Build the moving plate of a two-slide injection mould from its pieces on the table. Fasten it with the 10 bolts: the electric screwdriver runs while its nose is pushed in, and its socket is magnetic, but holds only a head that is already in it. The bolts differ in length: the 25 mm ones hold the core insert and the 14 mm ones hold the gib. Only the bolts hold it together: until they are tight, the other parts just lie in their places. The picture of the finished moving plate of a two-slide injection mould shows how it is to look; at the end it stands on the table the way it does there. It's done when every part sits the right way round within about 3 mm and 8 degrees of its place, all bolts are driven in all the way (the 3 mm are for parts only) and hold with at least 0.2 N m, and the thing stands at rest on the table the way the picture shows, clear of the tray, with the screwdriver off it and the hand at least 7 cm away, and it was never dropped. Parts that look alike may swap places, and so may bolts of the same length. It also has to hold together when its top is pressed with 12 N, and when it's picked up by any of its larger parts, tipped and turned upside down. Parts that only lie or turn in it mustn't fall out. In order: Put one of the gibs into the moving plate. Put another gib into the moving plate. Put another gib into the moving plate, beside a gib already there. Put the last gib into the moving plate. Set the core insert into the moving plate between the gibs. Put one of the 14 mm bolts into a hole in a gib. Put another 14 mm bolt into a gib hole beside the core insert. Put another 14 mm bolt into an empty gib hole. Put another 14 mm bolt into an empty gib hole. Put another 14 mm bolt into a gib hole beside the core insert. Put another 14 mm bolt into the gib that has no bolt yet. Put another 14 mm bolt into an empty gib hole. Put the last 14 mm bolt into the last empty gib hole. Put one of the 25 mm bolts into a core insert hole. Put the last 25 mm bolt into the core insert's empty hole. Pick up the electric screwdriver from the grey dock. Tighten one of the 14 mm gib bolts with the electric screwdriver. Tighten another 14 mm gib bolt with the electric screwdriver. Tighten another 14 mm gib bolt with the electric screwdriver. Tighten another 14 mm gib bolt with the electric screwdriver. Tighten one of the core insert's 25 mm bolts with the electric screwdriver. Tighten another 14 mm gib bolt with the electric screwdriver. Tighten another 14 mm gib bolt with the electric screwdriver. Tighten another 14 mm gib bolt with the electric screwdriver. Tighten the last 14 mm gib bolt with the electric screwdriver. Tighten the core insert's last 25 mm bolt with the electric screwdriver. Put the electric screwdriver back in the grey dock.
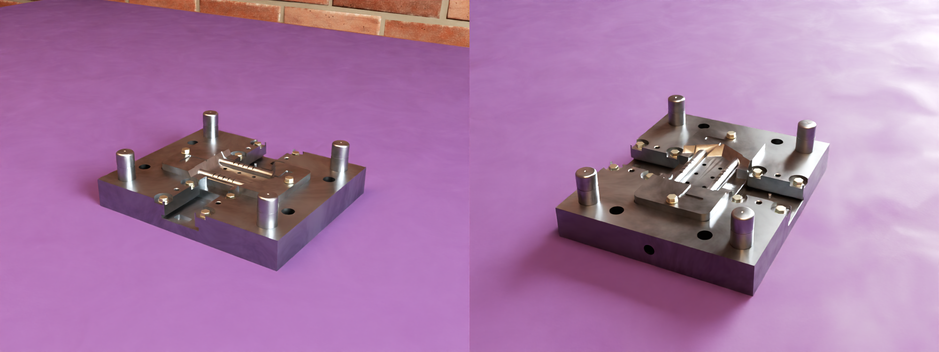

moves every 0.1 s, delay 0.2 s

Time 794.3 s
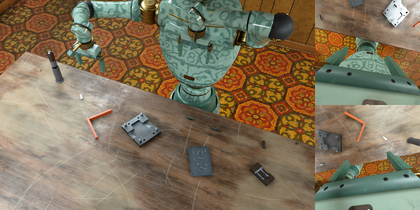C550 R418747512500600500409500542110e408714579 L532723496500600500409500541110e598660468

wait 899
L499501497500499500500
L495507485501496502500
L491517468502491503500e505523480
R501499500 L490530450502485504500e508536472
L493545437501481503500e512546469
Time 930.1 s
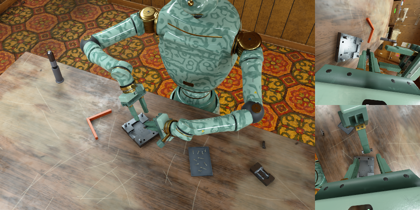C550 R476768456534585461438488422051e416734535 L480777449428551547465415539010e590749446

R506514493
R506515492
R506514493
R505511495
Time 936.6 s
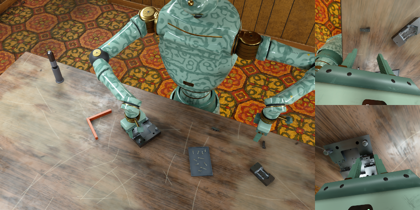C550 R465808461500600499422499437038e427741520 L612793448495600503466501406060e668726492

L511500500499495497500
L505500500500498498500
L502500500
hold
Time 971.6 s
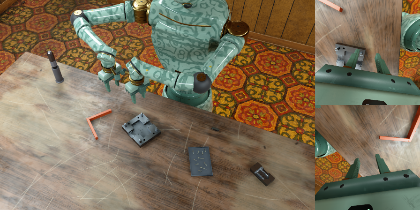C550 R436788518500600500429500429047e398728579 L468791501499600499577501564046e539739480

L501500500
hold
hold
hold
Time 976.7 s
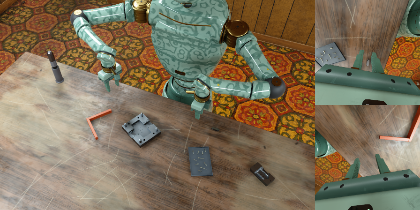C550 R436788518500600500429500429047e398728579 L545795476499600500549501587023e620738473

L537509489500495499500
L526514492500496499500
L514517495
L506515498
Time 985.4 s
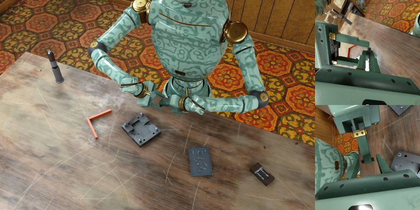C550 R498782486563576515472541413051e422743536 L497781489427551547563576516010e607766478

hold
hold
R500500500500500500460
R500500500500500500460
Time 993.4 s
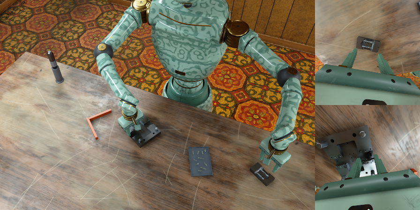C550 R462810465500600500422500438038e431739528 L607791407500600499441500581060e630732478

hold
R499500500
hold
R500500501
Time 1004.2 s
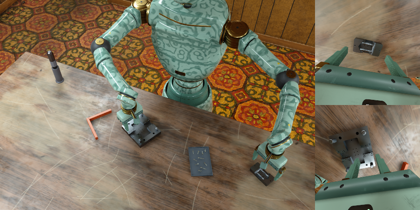C550 R461799465500600500422500438047e429732528 L607801408500600499441500581110e630737478

L500515501
L500516501
L500514501
L500511500
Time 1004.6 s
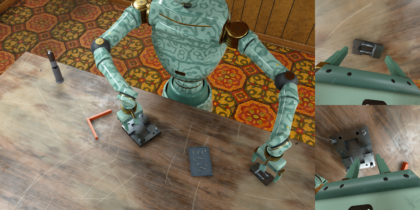C550 R461799465500600500422500438047e429732528 L607806408500600500441500581110e629738478

L500509500
L500506500
L500504501
hold
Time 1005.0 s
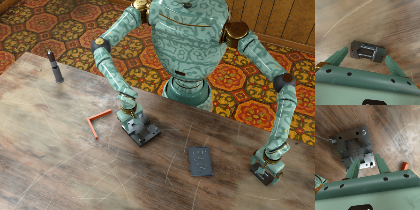C550 R461799465500600500422500438047e429732528 L607811408500600500441500581110e628741478

hold
hold
L500499500500499500460
L500499500500499500460
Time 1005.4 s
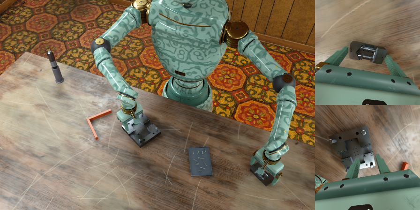C550 R461799465500600500422500438047e429732528 L607812408500600499441500581110e628741478

L500499500499500500490
L500499500499500500490
L501500500500500500490
hold
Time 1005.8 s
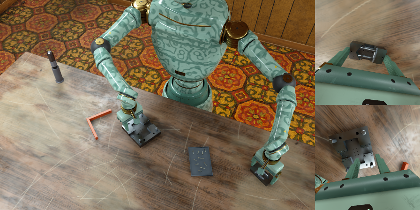C550 R461799465500600500422500438047e429732528 L607812408500600499441501580100e628741478

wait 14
R499499501 L501499500
R497498506 L501496500
R494497514 L501492500
R488494526500498500500 L500484501e503490501
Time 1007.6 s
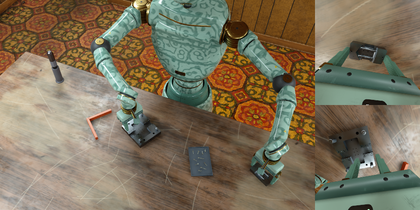C550 R461799465500600500422500438047e429732528 L607812408500600499440500580100e628741478

R483492537 L499475501
R480491544500497500500 L497467502499501500500
R479491546500497500500 L494466503500504500500
R479490546501497500500 L488474506500508500500
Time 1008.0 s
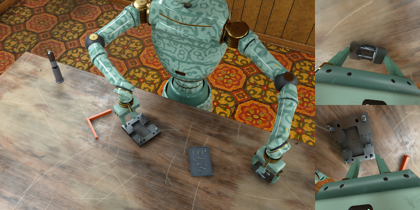C550 R456797475500600499423499436047e420729536 L607807408500600499440500580100e629738478

R479490547501498500500 L481484509500513500500
R479491547501497500500 L475491512500516500500
R478491547501497500500 L471495513500518501500
R478491546501497499500 L470497514500519501500
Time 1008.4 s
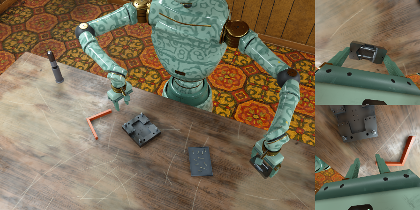C550 R448793494500600499426499433047e407726552 L602797410500600499450501587100e631735479

R479491543 L471497514500519500500
R484493533501498500500 L471496514500519500500
R490495522 L472497514500519500500
R495497511 L472498513500519500500
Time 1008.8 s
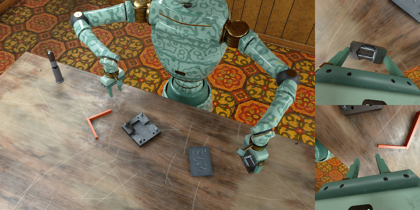C550 R438789512500600499428499431047e399725572 L589796416500600499475501597100e630735478

R498499505 L471498513500519501500
L471497514500518501500
L472497515500518500500
L472497515500519500500e489499493
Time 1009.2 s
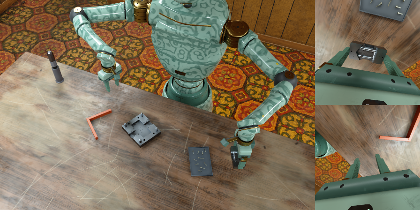C550 R435788518500600499429500430047e398724579 L577796422499600499503501600100e627736477

L471498514500519500500
L471497513500519500500
L471497513500519500500
L471497514500518501500
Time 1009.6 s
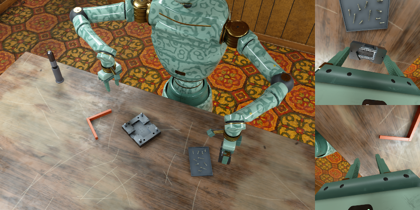C550 R435788518500600500429500430047e398724579 L564796428499600500530501595100e623737474

L471498515500518501500
L472497514500519500500
L471497513500519500500
L471497513500518500500
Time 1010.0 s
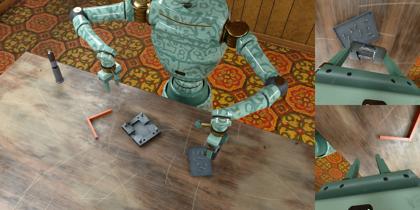C550 R435788518500600500429500430047e398724579 L551796435499600500558501581100e615739470

L471497514500518500500
L471496514500519501500
L471497514500519501500
L472497514500519500500
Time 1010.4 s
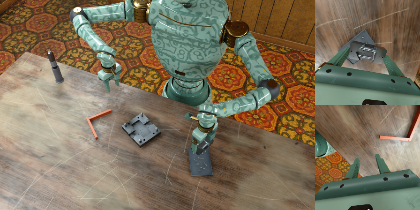C550 R435788518500600500429500430047e398724578 L540796440499600500576500565100e608740468

L472497514500519500500
L472497514500518500500
L472498514500518501500
L471498514500519501500
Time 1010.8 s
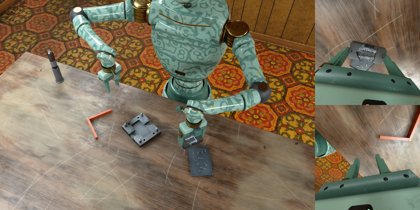C550 R435788518500600500429500430047e398724578 L528796446499600501591500541100e599741466

L472497513500519500500
L472496513499519500500
L472496514499519501500
L472497514500518501500
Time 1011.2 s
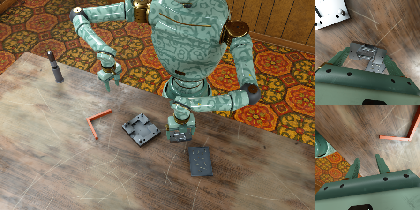C550 R435788518500600500429500430047e398724578 L516796452499600501599500515100e588743465

L471497514500518500500
L471497514500519500500
L471497514500519501500
L472497514500518501500
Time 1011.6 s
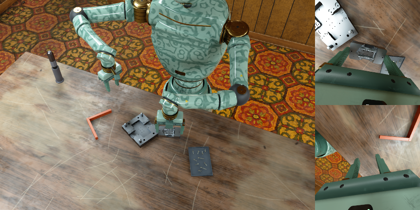C550 R435788518500600500429500430047e398724578 L505795457500600501599501487100e577744466

L472497514499518500500
L472497514499519500500
L471497515500519501500
L471497514500519501500
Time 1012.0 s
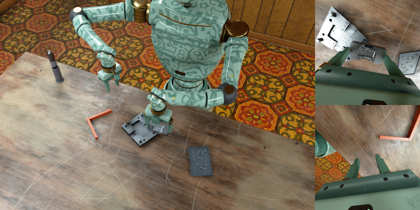C550 R435788518500600500429500430047e398724578 L493795463500600501592501460100e565745469

L472497513500518501500
L474499513500517500500
L477502512499516500500
L483509509499512501500
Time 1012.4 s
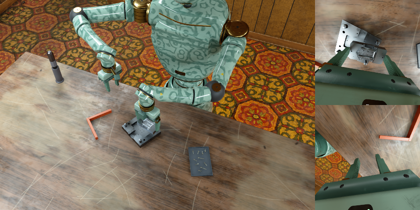C550 R435788518500600500429500430047e398724578 L481795468500600501577501436100e552746474

L490517505500507501500
L497517502
L500511501
L501505501
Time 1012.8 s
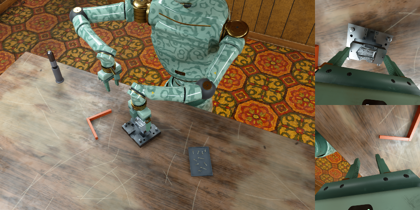C550 R435788518500600500429500430047e398724578 L473801472500600501564501423100e544750479

hold
L501499501
L500499501
hold
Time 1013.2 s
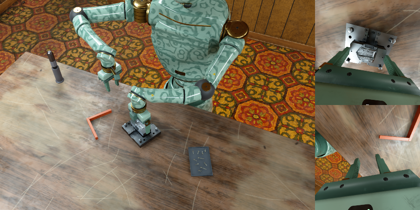C550 R435788518500600500429500430047e398724579 L473804472499600501564501423100e545751480

hold
hold
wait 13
L501498500497501501500
L501498499494501502500
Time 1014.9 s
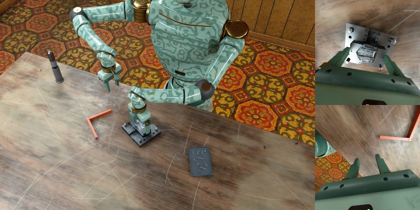C550 R435788518500600500429500430047e398724579 L473804472499600501564501423100e545751480

L501500499494500502500
L501501500495500502500
L501502500
L501501500
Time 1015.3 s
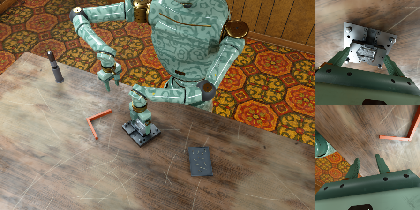C550 R435788518500600500429500430047e398724579 L473805471497600494564497423100e546752479

L501500501
L500500501
L500499501499500500500
L500498502
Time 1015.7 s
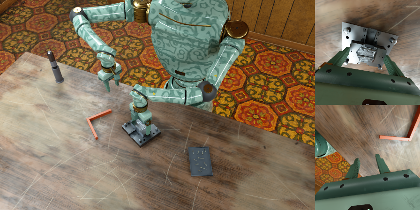C550 R435788518500600500429500430047e398724579 L474806471496600492564496423100e547753479

L499497502500500501500
L499498502
L500498501501500501500
L500498501502500501500
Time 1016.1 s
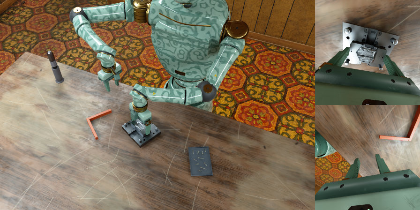C550 R435788518500600500429500430047e398724579 L473807472496600492564496423100e547753479

L500498501502500502500
hold
L501498501501500501500
hold
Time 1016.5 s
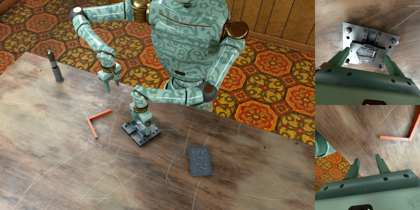C550 R435788518500600500429500430047e398724578 L473807472494600494564499423100e548754479

L501498501
L502498501
L502498501501500500500
L502498501501500499500
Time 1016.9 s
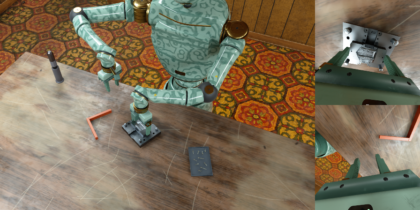C550 R435788518500600500429500430047e398724579 L473807472494600495564500423100e548754479

L502498501502500498500
L501498501502500497500
L501499501502500497500
hold
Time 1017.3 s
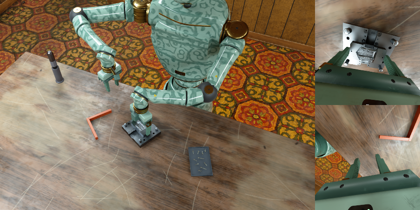C550 R435788518500600500429500430047e398724579 L474807472495600497564501423100e548754479

L502498501501500498500
L502499501501501498500
L501499501501501498500
L501499501501500499500
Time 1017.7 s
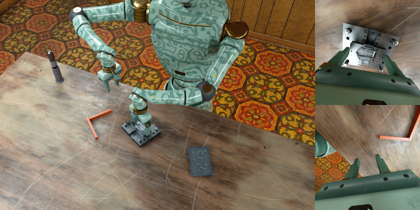C550 R435788518500600500429500430047e398724579 L474807472498600499564500423100e546753480

L501500501501500499500
hold
L501501501500500499500
L501501500
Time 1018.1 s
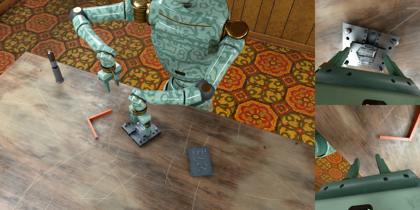C550 R435788518500600500429500430047e398724579 L474808472499600500564501423100e545753480

L501501500
L501501500
L501501501
L501500501
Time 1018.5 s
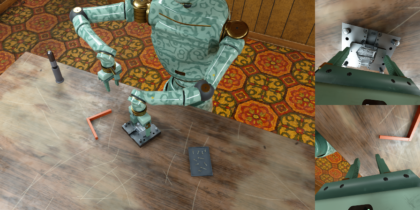C550 R435788518500600500429500430047e398724579 L474809472500600500564500423100e545754481

L501500501
hold
L501500501
hold
hold
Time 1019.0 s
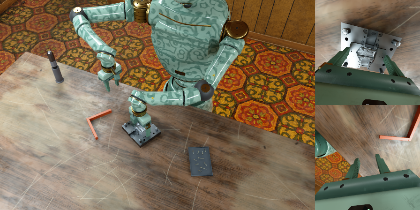C550 R435788518500600500429500430047e398724579 L474810472500600500564500423100e544754481

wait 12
L501501501500500500514
hold
hold
hold
hold
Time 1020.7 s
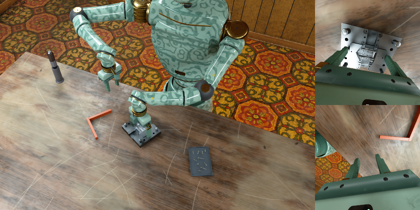C550 R435788518500600500429500430047e398724579 L474810472500600500564500423110e544754481

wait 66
L500499500
L500496500
L500488500
L501480500500500500460
L505474498501499500460
L511472496502496500460
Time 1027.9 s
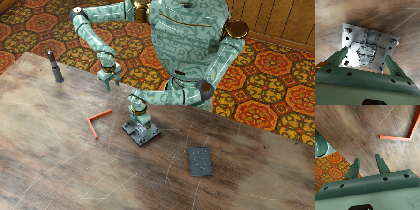C550 R435788518500600500429500430047e398724579 L474806472500600500564500423098e545752480

L523480492503492499460
L535490488505488499460
L543498485506486499468
L547502484507484499500
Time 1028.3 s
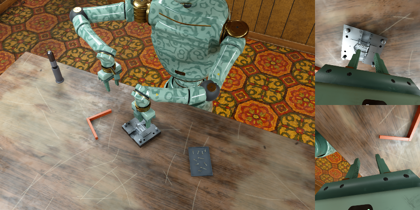C550 R435788518500600500429500430047e398724579 L480798470500600503569502428030e549749476

L549503484507483498500
L549503484507483497500
L548503484507484497500
L548504483507484497500
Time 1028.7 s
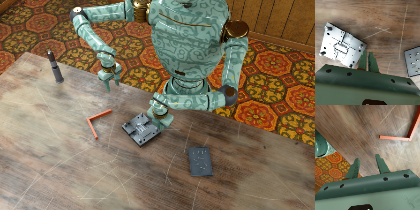C550 R435788518500600500429500430047e398724579 L499798463499599512584507446006e568749469

L549503483507484497500
L548503483507484496500
L548502483507484496500
L548502483506484495500
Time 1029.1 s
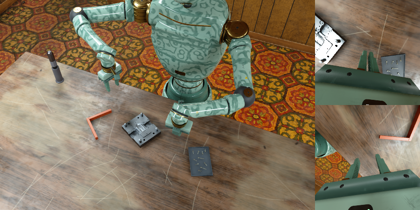C550 R435788518500600500429500430047e398724579 L521799455499597523595508471006e589748467

L546502484506485495500
L544504484506485495500
L536509488505488496500
L526514492504492497500
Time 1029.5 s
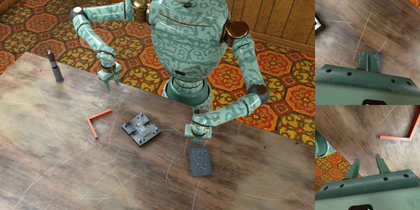C550 R435788518500600500429500430047e398724579 L540800448499595531600503494006e602746468

L514514496502496498500
L505511498
L501507500
L500504501
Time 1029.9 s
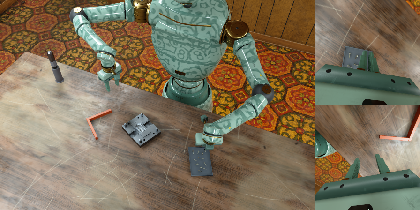C550 R435788518500600500429500430047e398724579 L547805446499594535600500502006e605748469

L500502501
L500501500
hold
hold
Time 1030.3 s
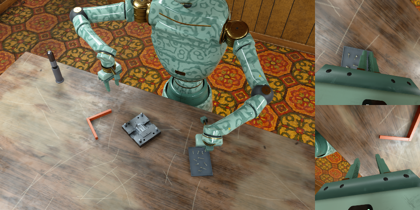C550 R435788518500600500429500430047e398724579 L547807445499594535600500502006e605749470

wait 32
L500501501500499500500
L500503500500498500500
L500506500500496500500
L499509500500494501500
L500510500499495501500
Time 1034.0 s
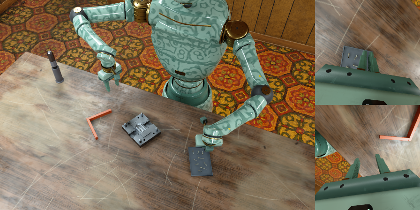C550 R435788518500600500429500430047e398724579 L547808445499594535600500503006e605749470

L500509499499497500500
L500506500500498500500
L500504501
hold
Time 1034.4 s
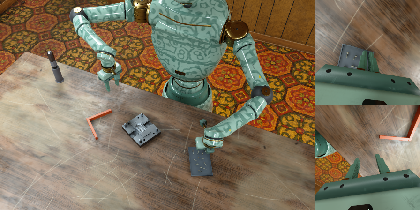C550 R436788518500600500429500430047e398724579 L547812445496594534600501510006e605751471

hold
L500500500500500500493
hold
hold
